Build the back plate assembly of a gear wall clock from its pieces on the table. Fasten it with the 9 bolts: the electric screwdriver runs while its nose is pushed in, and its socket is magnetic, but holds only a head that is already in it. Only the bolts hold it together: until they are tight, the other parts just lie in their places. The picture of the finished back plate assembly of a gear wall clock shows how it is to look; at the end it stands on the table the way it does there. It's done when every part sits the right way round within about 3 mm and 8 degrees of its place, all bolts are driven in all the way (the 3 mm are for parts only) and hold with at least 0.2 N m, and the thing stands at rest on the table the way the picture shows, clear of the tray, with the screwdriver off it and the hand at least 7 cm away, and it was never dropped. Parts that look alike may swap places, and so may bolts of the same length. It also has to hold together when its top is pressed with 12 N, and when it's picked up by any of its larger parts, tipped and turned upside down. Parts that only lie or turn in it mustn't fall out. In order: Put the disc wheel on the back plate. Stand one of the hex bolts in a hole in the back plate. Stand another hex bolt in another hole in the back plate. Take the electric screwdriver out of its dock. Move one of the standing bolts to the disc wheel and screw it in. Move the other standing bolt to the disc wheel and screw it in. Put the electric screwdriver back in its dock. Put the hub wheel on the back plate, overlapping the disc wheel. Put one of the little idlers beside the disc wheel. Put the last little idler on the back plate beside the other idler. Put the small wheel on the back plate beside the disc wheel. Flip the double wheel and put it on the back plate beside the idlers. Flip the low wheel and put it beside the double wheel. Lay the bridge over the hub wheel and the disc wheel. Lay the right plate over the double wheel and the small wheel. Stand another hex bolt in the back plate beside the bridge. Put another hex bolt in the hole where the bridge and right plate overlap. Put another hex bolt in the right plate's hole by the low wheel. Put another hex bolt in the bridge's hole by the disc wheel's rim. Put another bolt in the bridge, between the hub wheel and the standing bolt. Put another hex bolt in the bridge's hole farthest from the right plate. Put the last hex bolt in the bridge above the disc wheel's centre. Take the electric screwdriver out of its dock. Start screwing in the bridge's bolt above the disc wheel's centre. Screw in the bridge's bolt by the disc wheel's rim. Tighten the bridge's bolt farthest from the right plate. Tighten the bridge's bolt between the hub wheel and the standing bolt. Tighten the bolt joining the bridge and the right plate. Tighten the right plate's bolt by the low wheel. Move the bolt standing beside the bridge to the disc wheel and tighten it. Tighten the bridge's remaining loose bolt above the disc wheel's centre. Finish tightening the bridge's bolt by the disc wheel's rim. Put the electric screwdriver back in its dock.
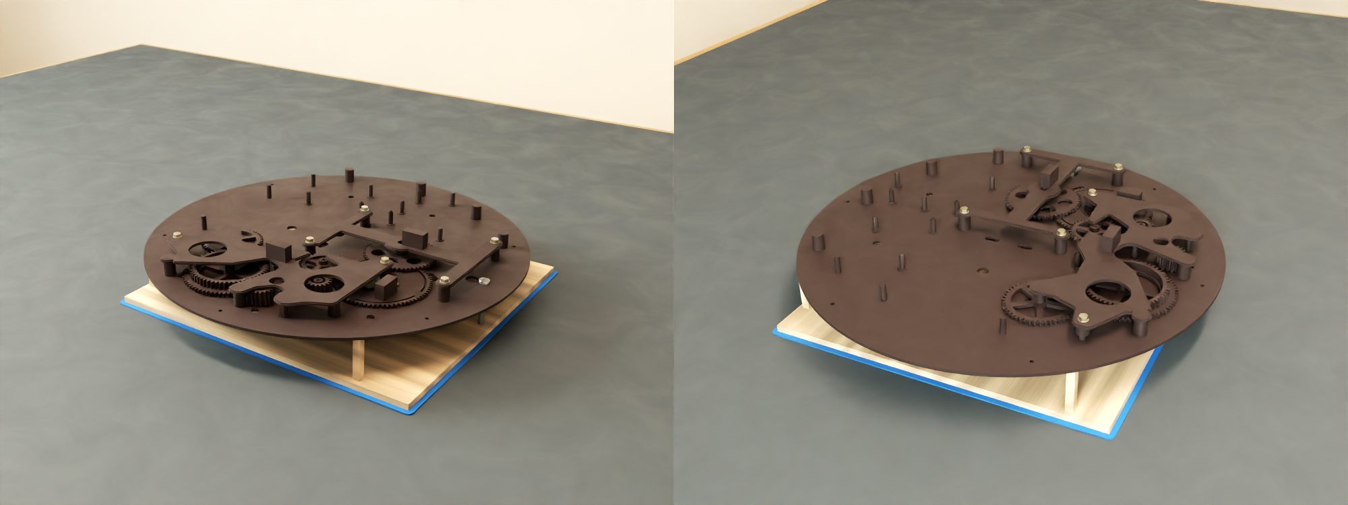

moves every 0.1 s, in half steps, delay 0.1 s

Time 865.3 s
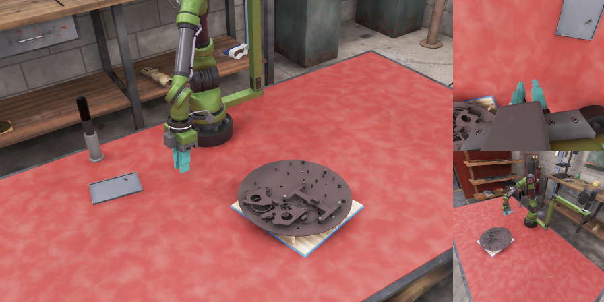C537 R448709514497600496453502588017e471599571

R402502528512574481500
R403510526508574479500
R403520523503572479500
R406532519499570479500
R412544517497568480500
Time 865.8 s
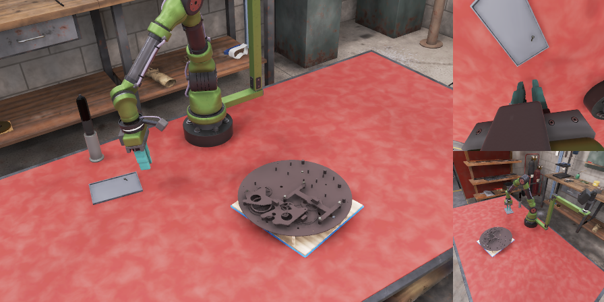C537 R424713520515599497514501599017e463605555

R426552518497558483500
R443552514495544489500
R465538508497528495500
R482522504499514498500
R492510503
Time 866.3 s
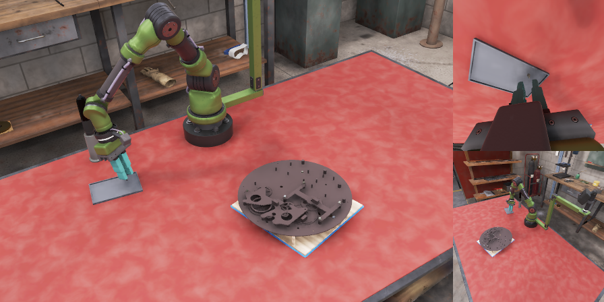C537 R410724524522597488549500587017e451613544

hold
hold
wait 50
R500498500500500500540
R496490498500500500540
R490480495501500502540
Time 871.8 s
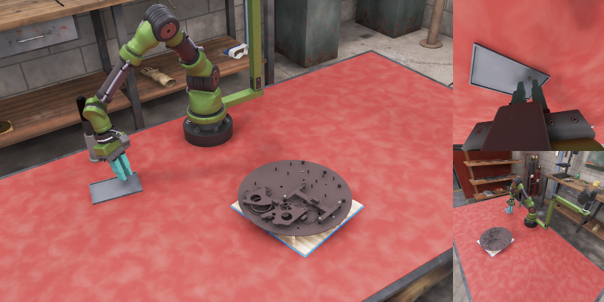C537 R410724524522597488548500587023e451613545

R478466490501500506536
R465456486506500513500
R454454484512500523500
R453458485515500528500
R463470490512500523500
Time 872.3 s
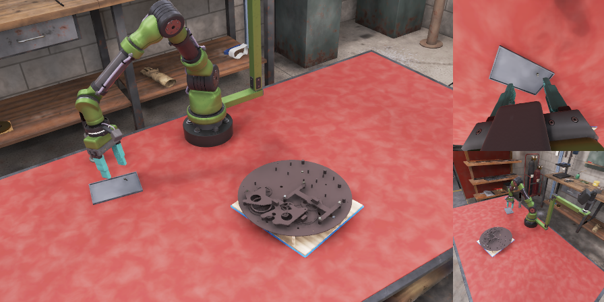C537 R401714521509599494548501587059e457611545

R478484495510500515500
R490494499
hold
hold
hold
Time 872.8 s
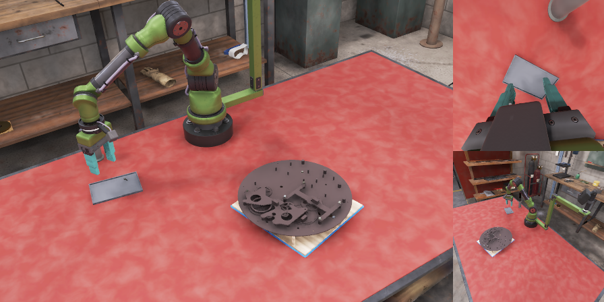C537 R397711520500600500548500588059e459611544

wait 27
R504506502500498500500
R511514507500498500460
R528526511496498493460
R545538515490500485460
R547544515488500477465
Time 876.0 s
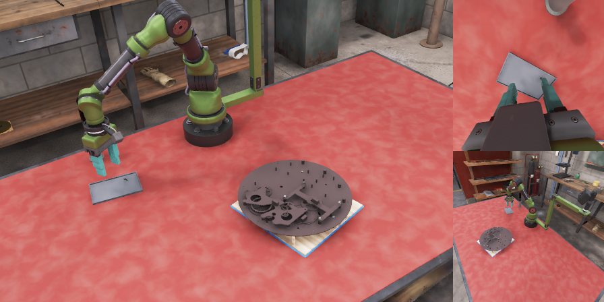C537 R403716522505600496547501588037e458611545

R543546516485500472500
R534536512488500477500
R520522506493500485500
R510512501
R503504501499500498500
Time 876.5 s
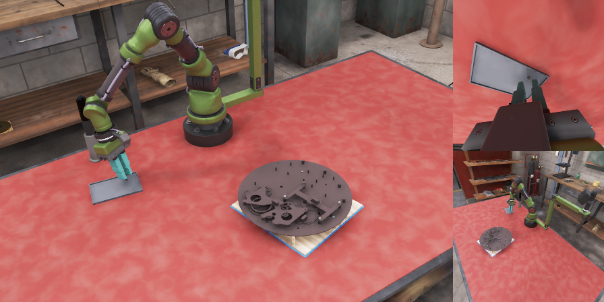C537 R411725524522597488547500588017e450613545

hold
hold
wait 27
R500502500
R500504500500502500500
R501506502500504500500
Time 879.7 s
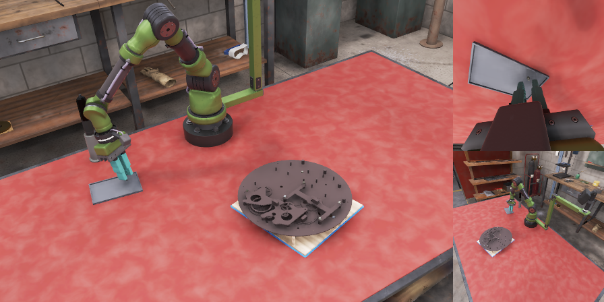C537 R411725524522597487548501588017e450613545

R502510503500504500500
R502512503500504500500
R501510502
R500508500
R499506498
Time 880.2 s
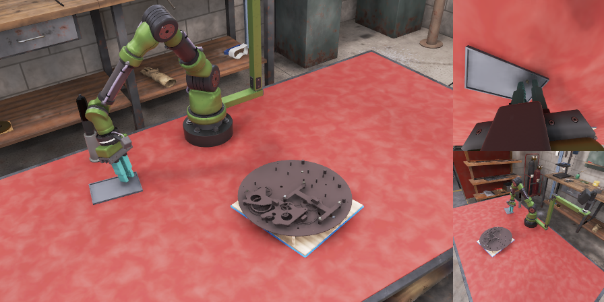C537 R411727525522597487550501587017e449614544

R497504499
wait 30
R500500500500500500483
hold
hold
hold
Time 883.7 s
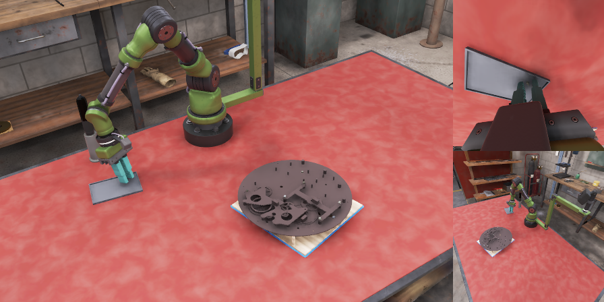C537 R411728525522597487550501587015e449614544

hold
hold
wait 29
R499494498
R501488497500498500500
R502490499500492500500
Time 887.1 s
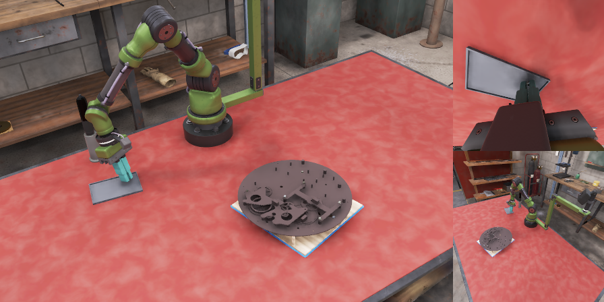C537 R411727524522597487550501587006e450614544

R501494502500482500500
R501498502500466500500
R501500502500452500500
R501500502500438500500
R499500503500430500500
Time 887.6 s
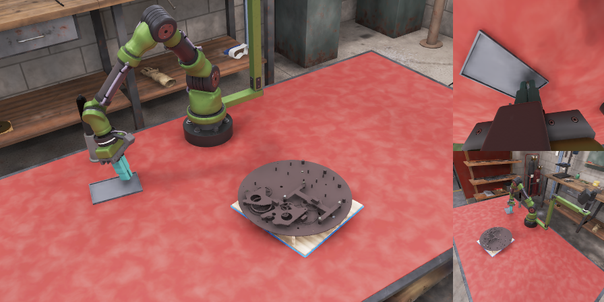C537 R411726525525597496515501599006e448614544

R498500504500426500500e499510487
R498502504502426499500
R498502504502428499500e506508487
R497500502500428500500
R498500501500426500500
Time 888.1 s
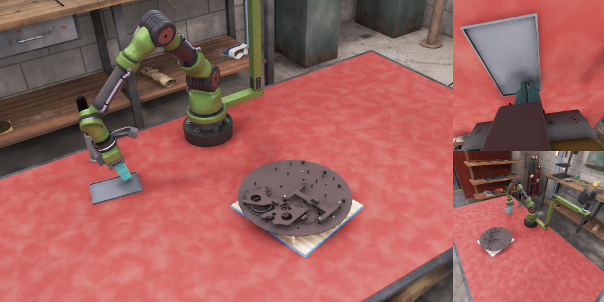C537 R410726526522597513447500585006e448616541

R497500502500426500500
R497500502500426500500
R497500502500426500500
R496500500500426500500
R496500500500428500500
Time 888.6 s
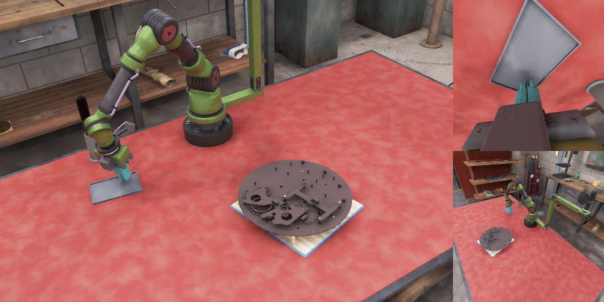C537 R409726526508597525405500530006e450615542

R494500499500428500500
R494500499500428500500
R494500499500430500500
R496500498500438500500
R495500496500452500500
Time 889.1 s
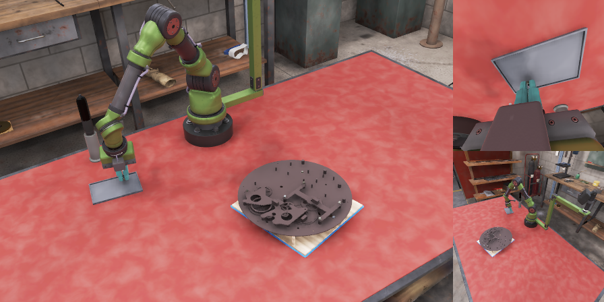C537 R408726526490597524408500460006e452612545

R494500499500466500500
R497506499498482501500
R500510500500494500500
R500506500
R497502499500500500500
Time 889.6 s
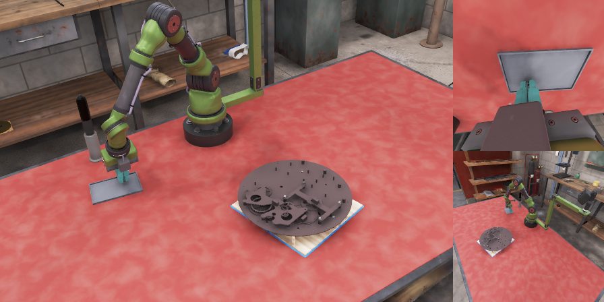C537 R407727525487597522414500449006e452612546

hold
R500500500
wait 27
R501502502
R503504501
R503504501502500499500
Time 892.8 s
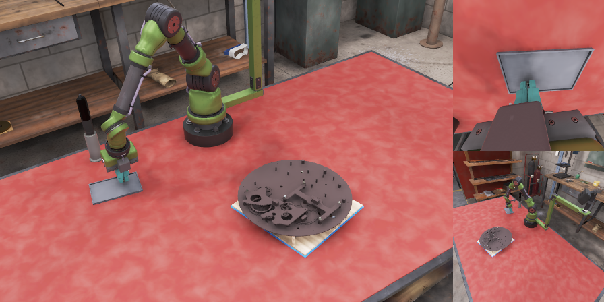C537 R407728525487597522414500450006e452612546

R501502502
hold
hold
R500502500
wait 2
R500502500500500500514
R500502500500500500511
hold
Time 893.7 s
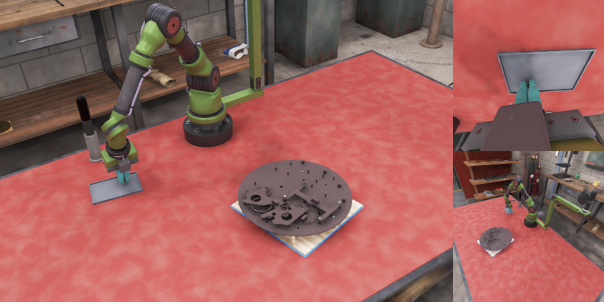C537 R408728526487597523414500450006e452612545

hold
hold
hold
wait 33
R498494501503500501500
R498486501504500502500
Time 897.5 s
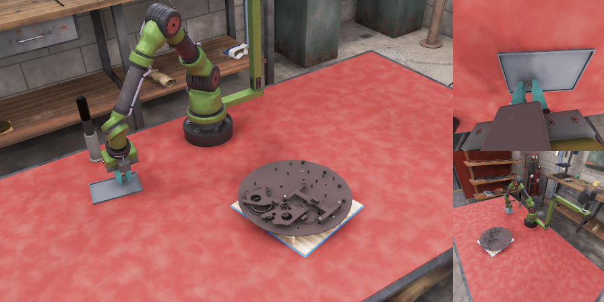C537 R407727526487596523414501450017e452612545

R498484501513500509500
R500484500527500516500
R502488499544500525500
R503490501555500532500
R503490501558498537500
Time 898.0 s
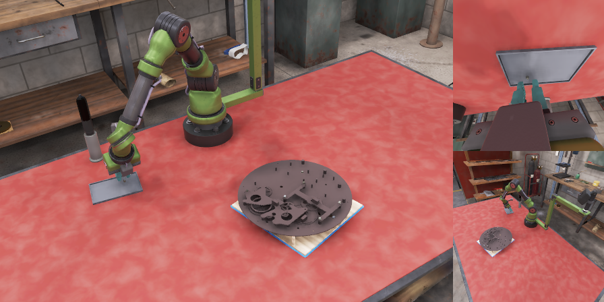C537 R408724526471581551414501450017e461619534

R504488500556498536500
R503490498546498528500
R502492496534498521500
R503500498519498512500
R502508499508498505500
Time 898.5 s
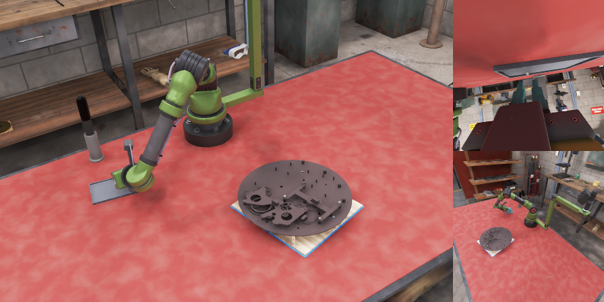C537 R409722525455548575415500448017e471636520

R500508500
hold
hold
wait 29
R499504498500502500500
R496508498
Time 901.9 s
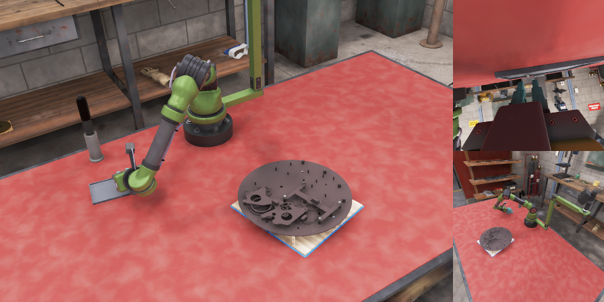C537 R409723525454547575415500448017e471638519

R497510499500504500500
R497510499
R497510499
R498508501
hold
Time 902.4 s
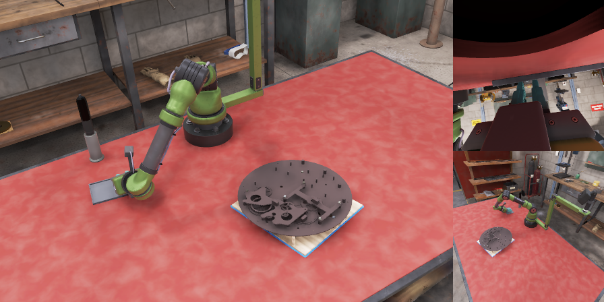C537 R408725525456547576414500450017e469640518

R501502502
R500502500
hold
hold
hold
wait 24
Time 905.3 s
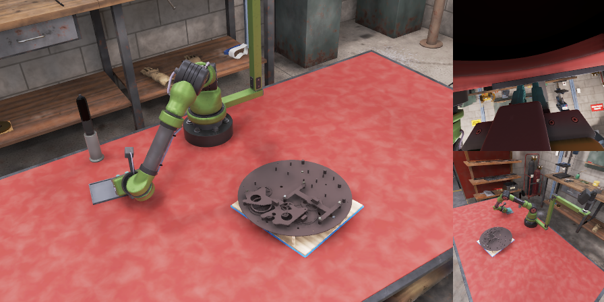C537 R408726525456547576414500450017e469640518

hold
hold
R500502500500500500483
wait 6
R500502500500500500500
hold
hold
hold
hold
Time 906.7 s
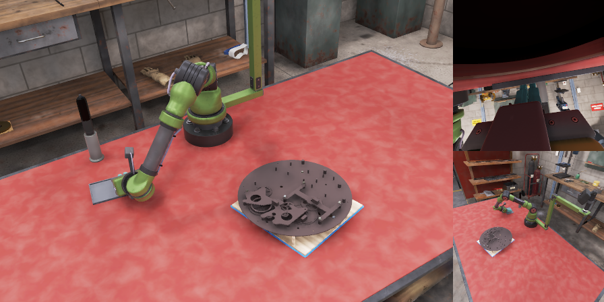C537 R408726525456547576413500450006e470640517

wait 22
R500500500
R500494500
R502484499497500499500
R514468496492500495500
R531456490482500490500
R555446487469500481500
R575442484459500476500
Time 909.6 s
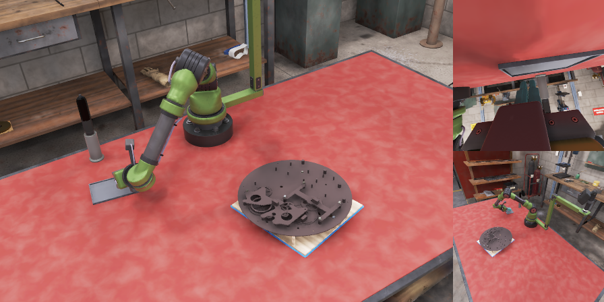C537 R413718523458557571414499450006e471626527

R590450481451500471500
R599464478448500469500
R605480472444502467500
R609494467443500465500
R610502464444500467500
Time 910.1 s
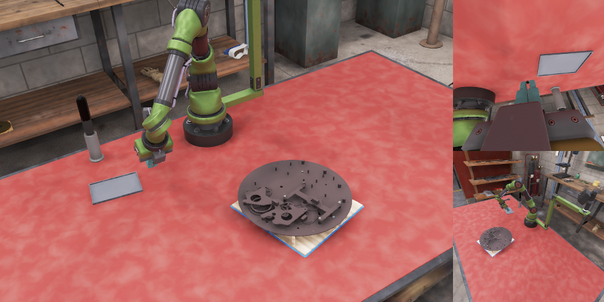C537 R439708517480592533414499450006e471604557

R608504461444500467500
R606502455450500470500
R603502454458500474500
R600500456469500481500
R597498458481502488500
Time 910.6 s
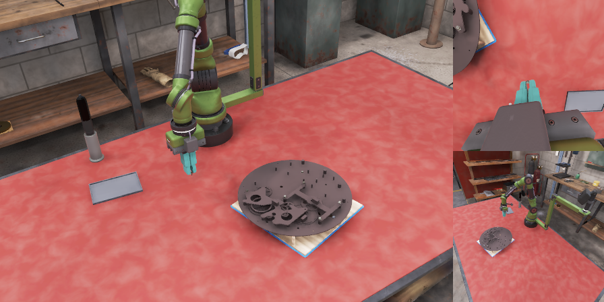C537 R468708506505599488413498450006e471600570

R598500460492506495500
R598502460499512498500
R595502459499524498500
R591500457499536498500
R591500457500546500500
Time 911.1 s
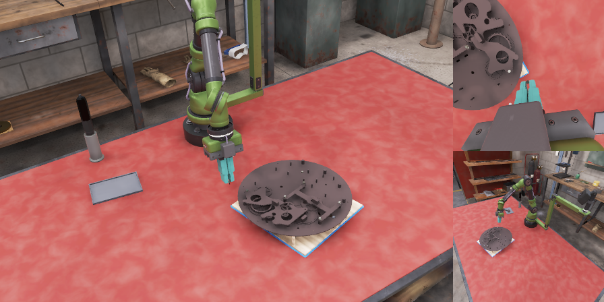C537 R494708494506598481407499463006e480602562

R589500458500552500500
R590500460499554498500
R593500463499556498500
R594502469498556501500
R593504475498554501500e580546485
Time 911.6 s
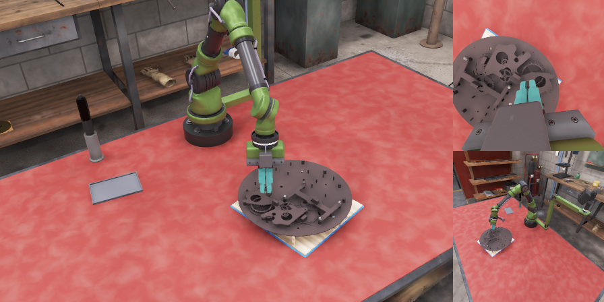C537 R520708483497598481401499512006e499611554

R584504476499550498500
R572504476499542498500
R553516483499530498500
R534526490500520500500
R518524496500510500500
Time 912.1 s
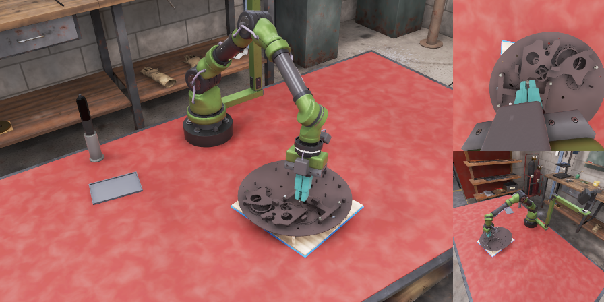C537 R539711477490598483412499548006e514623550

R506516499
R500508500
R500504500
hold
hold
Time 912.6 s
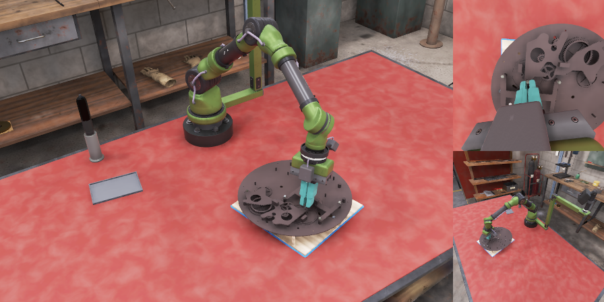C537 R541714477489598483414499551006e515625549

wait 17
R501502497
hold
hold
hold
hold
hold
hold
R500502500
R500506500
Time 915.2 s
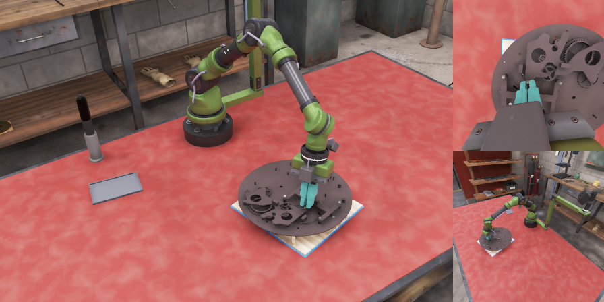C537 R541714477489598483414499551006e515625549

R500506500
hold
hold
hold
hold
